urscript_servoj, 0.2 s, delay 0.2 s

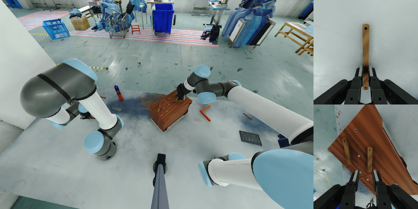R joints 21 -6 114 125 78 -79, 457 -74 266, 18 30 -94, -96 -16 -24, 30. L joints -70 2 143 145 90 24, 306 693 26, 0 -1 -100, 100 6 0, 11. Camera -87 11 856, 60 9 -80, 15 -99 0
servoj([0.3587, -0.0996, 1.9920, 2.1831, 1.3615, -1.3777]) # right
rq_move(165) # right
servoj([-1.2140, 0.0427, 2.4889, 2.5292, 1.5667, 0.4192]) # left
rq_move(222) # left

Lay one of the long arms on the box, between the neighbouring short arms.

servoj([0.2814, -0.2062, 2.1682, 2.4708, 1.1909, -1.4345]) # right
servoj([-1.2047, -0.0862, 2.4033, 2.1897, 1.4948, 0.4151]) # left
rq_move(254) # left
